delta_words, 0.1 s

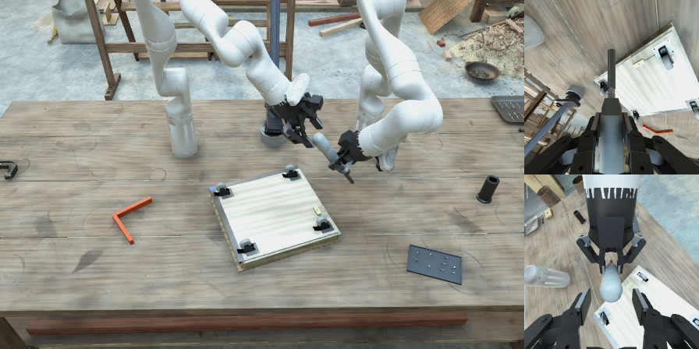R 130 713 913, 59 80 -1, -40 29 -87, 58. L 207 804 909, -41 79 45, -40 29 -87, 29. Camera 1812, 0 69 73, 100 0 0

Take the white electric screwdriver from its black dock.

R right 7 down 9 L up 1 tipaway 0 close 29
